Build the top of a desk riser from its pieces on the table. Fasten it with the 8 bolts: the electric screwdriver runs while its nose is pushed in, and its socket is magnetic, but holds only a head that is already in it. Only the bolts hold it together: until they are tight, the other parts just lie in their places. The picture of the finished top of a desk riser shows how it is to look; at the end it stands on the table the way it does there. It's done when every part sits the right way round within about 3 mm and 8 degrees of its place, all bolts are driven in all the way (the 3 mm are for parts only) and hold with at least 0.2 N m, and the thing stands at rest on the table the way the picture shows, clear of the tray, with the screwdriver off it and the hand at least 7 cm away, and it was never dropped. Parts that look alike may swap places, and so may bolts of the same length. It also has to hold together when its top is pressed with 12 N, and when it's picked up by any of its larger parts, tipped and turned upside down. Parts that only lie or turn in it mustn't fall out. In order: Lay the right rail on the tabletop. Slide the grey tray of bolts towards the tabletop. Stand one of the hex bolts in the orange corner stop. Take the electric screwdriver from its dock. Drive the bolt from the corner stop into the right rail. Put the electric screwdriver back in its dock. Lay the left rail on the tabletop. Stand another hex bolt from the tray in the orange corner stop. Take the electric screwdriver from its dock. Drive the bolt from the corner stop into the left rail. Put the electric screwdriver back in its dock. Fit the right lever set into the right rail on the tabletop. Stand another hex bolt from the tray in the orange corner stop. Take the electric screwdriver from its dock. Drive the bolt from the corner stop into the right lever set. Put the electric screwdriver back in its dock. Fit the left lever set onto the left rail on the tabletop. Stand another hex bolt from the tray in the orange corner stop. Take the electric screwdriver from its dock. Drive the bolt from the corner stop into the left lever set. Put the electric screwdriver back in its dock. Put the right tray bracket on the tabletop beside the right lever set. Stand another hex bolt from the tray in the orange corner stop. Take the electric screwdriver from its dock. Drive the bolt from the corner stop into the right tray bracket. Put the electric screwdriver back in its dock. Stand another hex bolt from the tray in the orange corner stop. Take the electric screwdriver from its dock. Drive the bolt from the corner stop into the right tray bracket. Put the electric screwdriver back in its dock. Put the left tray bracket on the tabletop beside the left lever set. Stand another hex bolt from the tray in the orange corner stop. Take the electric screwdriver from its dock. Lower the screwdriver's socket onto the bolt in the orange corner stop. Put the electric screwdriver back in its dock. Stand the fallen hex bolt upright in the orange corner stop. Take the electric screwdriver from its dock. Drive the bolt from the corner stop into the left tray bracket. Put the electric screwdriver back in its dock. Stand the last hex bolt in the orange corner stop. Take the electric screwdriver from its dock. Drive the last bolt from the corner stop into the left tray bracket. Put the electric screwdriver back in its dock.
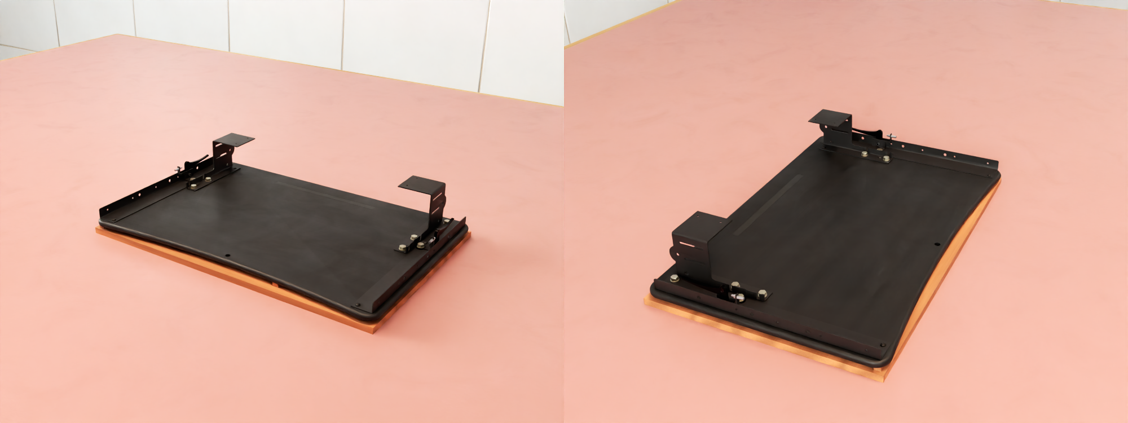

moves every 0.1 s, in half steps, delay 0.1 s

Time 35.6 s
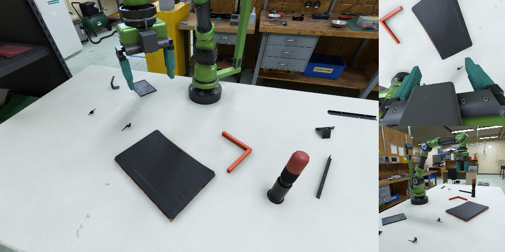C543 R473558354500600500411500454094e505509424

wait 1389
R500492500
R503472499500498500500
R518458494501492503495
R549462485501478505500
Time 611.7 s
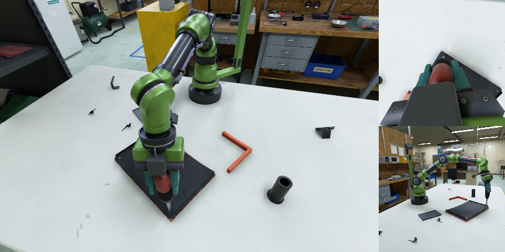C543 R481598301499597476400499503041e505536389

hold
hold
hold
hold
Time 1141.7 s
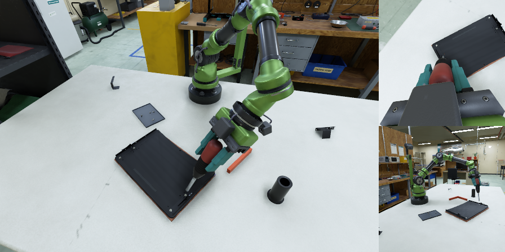C543 R504591316444581482456490589041e544527402

R457478490509500466500
R452486487507500462500
R458494488506498466500
R469506493505498477500
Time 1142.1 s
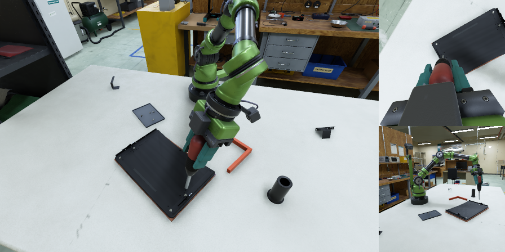C543 R496587314464592486455495589041e531526398

R482512496501500487500
R494510499
hold
R500498500
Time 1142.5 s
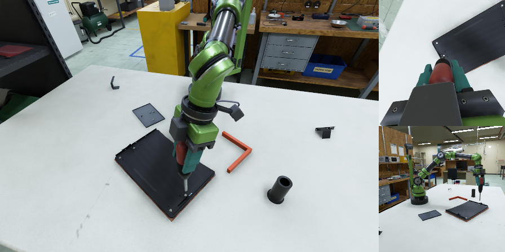C543 R492589313476596488454499589041e524528395

R498498499500500500500
hold
hold
hold
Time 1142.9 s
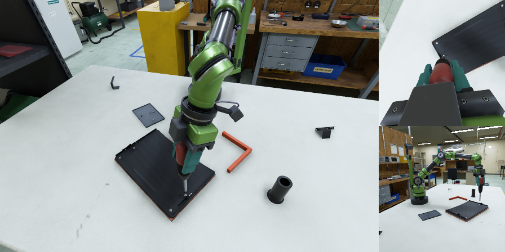C543 R492589313476596488454499589041e524528395

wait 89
R499506502
R499520502
R499528502
R499528502
R499518502
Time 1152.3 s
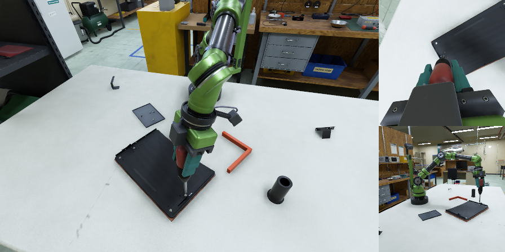C543 R491593313476596488454499589041e524528395

R502506501
hold
hold
hold
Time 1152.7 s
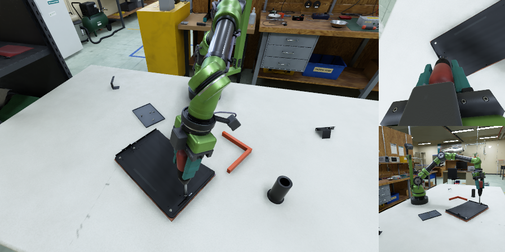C543 R491596313476596488454499589041e525528395

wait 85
R500500500
R500502500
R500504500
R500506500
hold
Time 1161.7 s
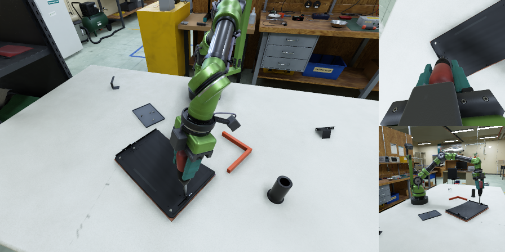C543 R491596313476596488454499589041e525528395

hold
hold
hold
hold
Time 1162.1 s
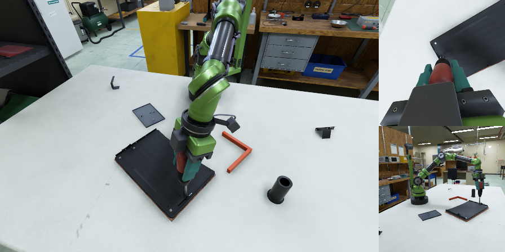C543 R491597313476596488454499589041e525529394

hold
R500496500
R500498500
hold
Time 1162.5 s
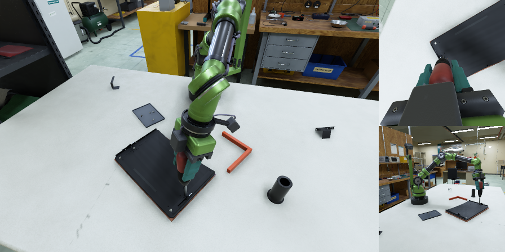C543 R491597313476596488454499589041e525529394

hold
hold
hold
hold
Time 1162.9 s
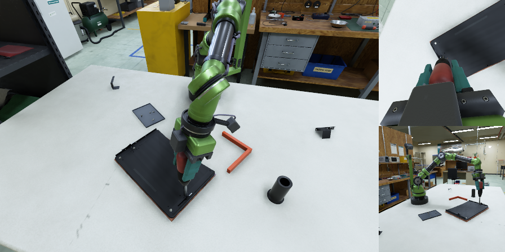C543 R491597313476596488454499589041e525529394

hold
hold
hold
R500500500
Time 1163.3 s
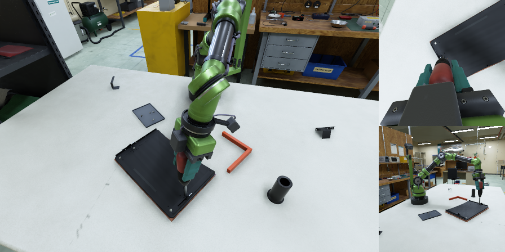C543 R491597313476596488454499589041e525529394

hold
hold
hold
hold
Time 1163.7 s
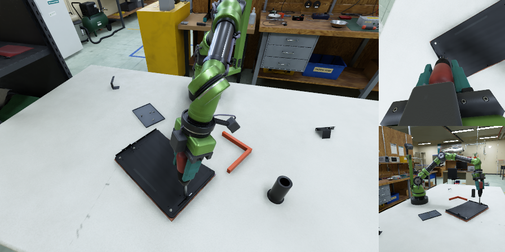C543 R491597313476596488454499589041e525529394

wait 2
R500502500
R499504502
R501506503
R501508503
hold
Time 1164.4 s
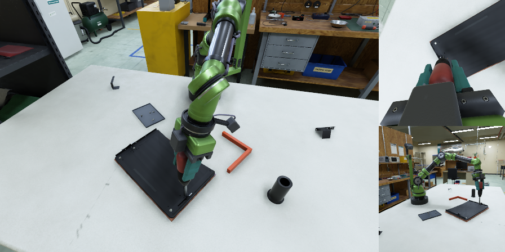C543 R491598313476596488454500589041e525528395

R499508502501500498500
hold
R501510503
hold
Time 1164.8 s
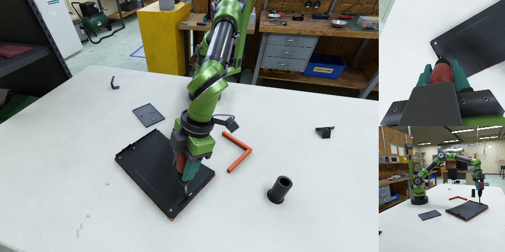C543 R491598314476596488453500588041e525528395

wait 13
R502506501
R500502500
R500500500
R500498500
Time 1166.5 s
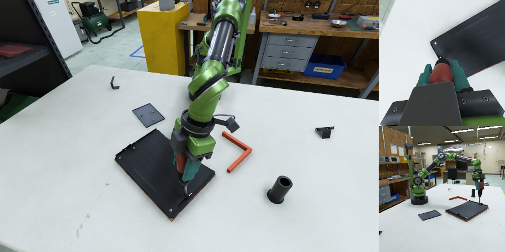C543 R491598313476596488454500589041e525528395

R501498498
R500498500
hold
hold
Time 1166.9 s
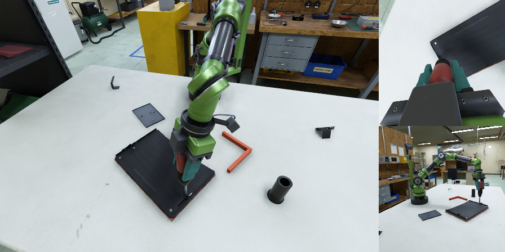C543 R491597313476596488454499589041e525529394

hold
hold
R503498499501500503500
R506498501499500506500
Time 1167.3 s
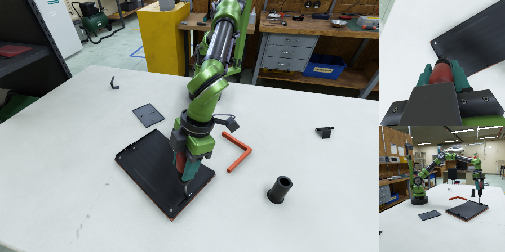C543 R491597313476596488454500589041e524528395

R511498502499500509500
R514498504498500511500
R516498505496500514500
R518500504497500517500
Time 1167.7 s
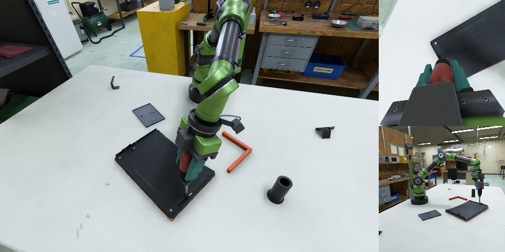C543 R493597314470595487454498589041e528528396

R518500504497500517500
R518502504497500517500
R518502504497500517500
R518502504497500517500
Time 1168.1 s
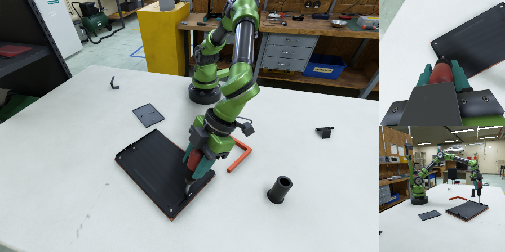C543 R497598315459590484454495589041e535527398

R518504504497500517500
R517504503497500517500
R514504504497500512500
R510502503498500511500
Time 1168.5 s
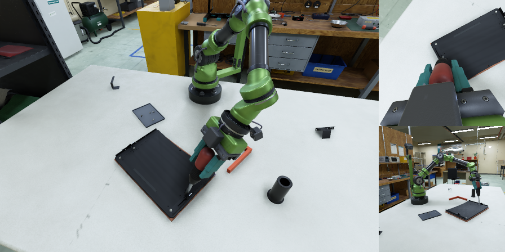C543 R502599316447583482455491589041e543529400

R508502502499500509500
R503500502500500504500
hold
R500496500
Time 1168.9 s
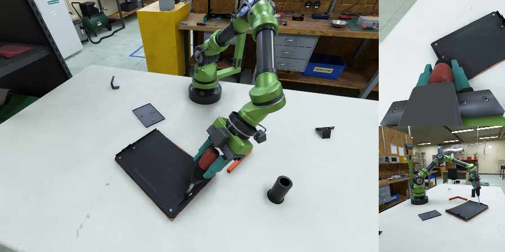C543 R503599316443580481456490589041e546530401

R502488501
R504478500
R509472501
R511472502
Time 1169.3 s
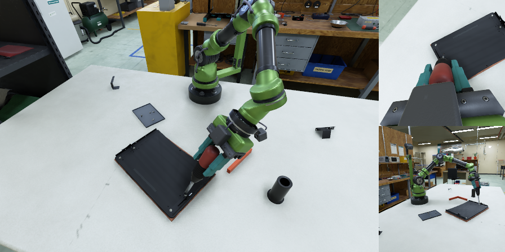C543 R504597316443580481456490589041e546529401

R508478502
R504488500
hold
hold
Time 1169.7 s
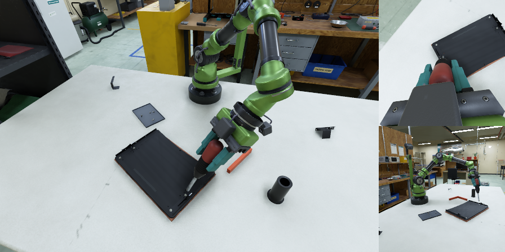C543 R505593317443580481456490589041e546528403

R500498500
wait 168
R504492500500498500500
R519476500503492499500
R539462498508480495500
R564458495514464488500
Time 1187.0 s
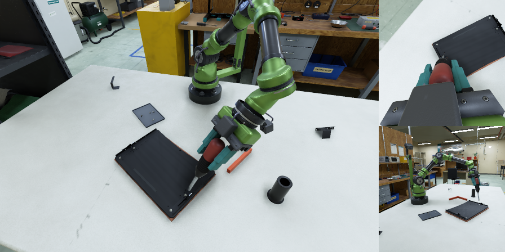C543 R507591317444580480453489588041e546527404

R582460492517452484500
R590464491517444484500
R588466490518442485500
R588468490517442484500
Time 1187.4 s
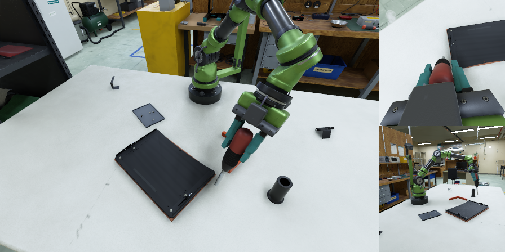C543 R524582315461588474425486565041e542522407

R591472490514442485500
R592476491514442485500
R589482493513442487500
R583486494508444486500
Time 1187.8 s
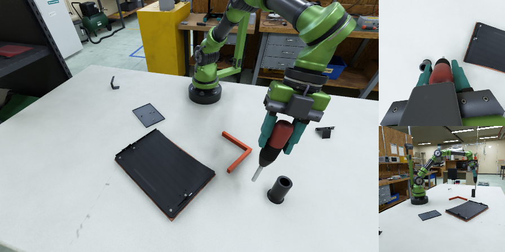C543 R544576313484595473404491525041e539522405

R570494496507454488500
R546504498504468493500
R525510497502482497500
hold
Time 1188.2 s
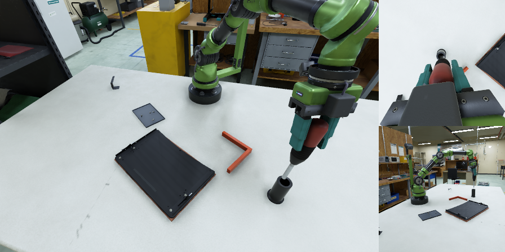C543 R558575312501597475401498490041e538526401

hold
hold
hold
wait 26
R502508501499498497500
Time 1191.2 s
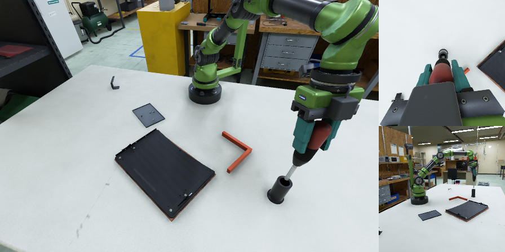C543 R560576312502597476401499487041e539526401

R502524501
R499538502
R499550502
R500556500
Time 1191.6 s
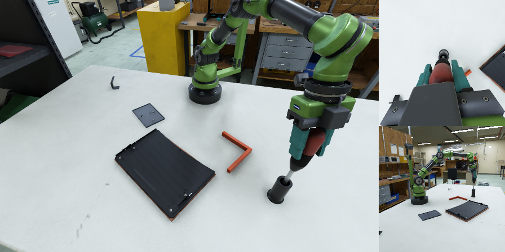C543 R560583312503597476401500486041e538526401

R502556501
R502546501
R499534502
R499524502
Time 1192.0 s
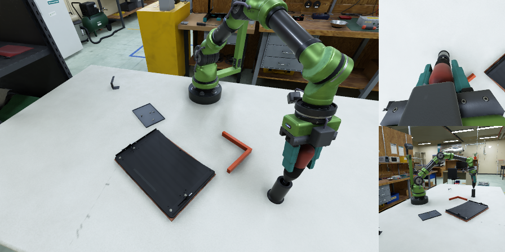C543 R560595312503597476401500486041e539526401

R500518500
R500516500
R500516500
R500510500
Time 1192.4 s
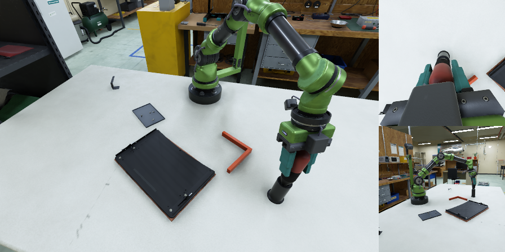C543 R560599312503597476401500486041e539527400

hold
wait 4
R500502500501500498517
hold
hold
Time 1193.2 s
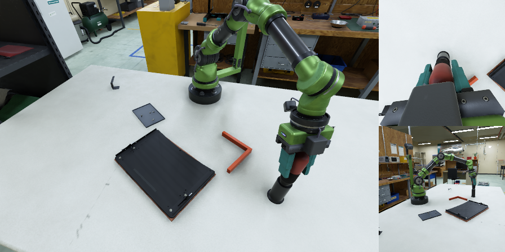C543 R560600312503597475401500486041e539527400

hold
hold
hold
R500492500
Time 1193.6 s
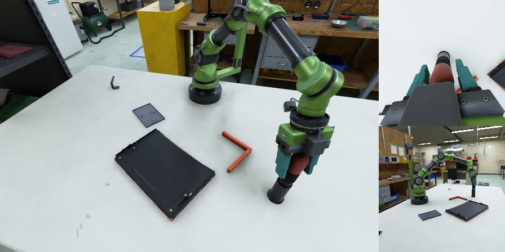C543 R560600312504597476401501486058e539528400

R500476500
R500458500
R500442500
R500438500
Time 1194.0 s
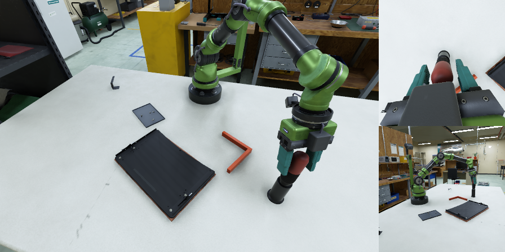C543 R560595312504597476401501487058e539527400

R500444500
R498454499
R500466500
R500480500
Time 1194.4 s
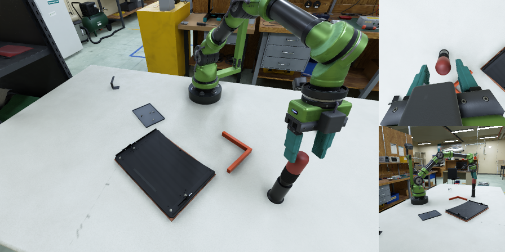C543 R560583312504597476401501486058e538525401

R500490500
hold
hold
hold
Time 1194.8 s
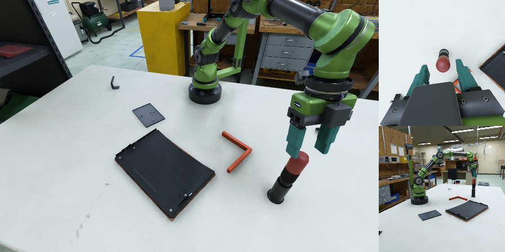C543 R560580312504597476401501486058e538525401

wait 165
R505488503502494501500
R511470509501486503500
R524470522501468505500
R539484536505450508500
R547494542506440509500
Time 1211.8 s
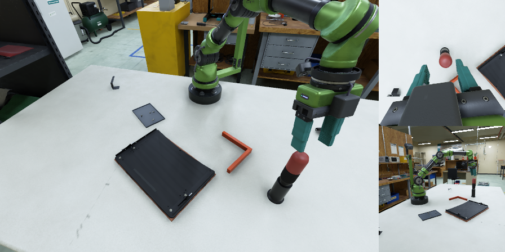C543 R563576314505597477403499474058e538525402

R550498545506438509505
R550502545505438508500
R550506545505438508500
R550512545505438508500
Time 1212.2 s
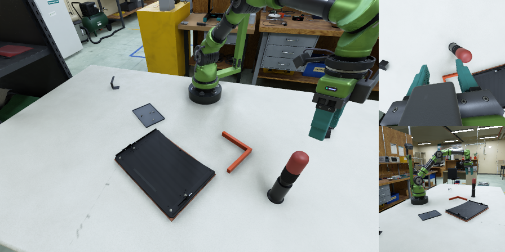C543 R573575324508598484426495433058e539523405

R550516545506438506500
R549520542504438505500
R549526542504438505500
R549530542504438505500
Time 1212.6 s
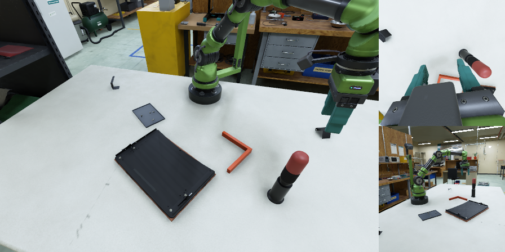C543 R584578334509599491466495406063e541522407

R549530539505438503503
R549532539505438503500
R551536540503438502500
R551538543504438500500
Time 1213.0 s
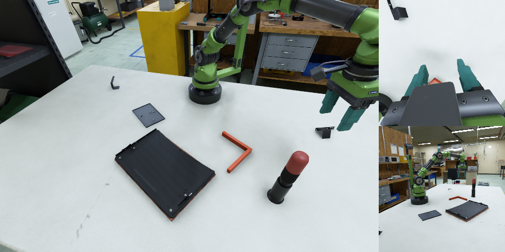C543 R595585343508600499513498401063e545525406

R549538542504438500497
R548540543504438500500
R549544546505438499500
R547548545507438497507
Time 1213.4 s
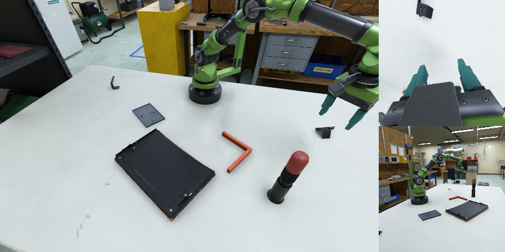C543 R606594352506600506558501418065e549528405

R548552543507438497500
R549556542507438497500
R551562540505438496500
R549566539505440496500
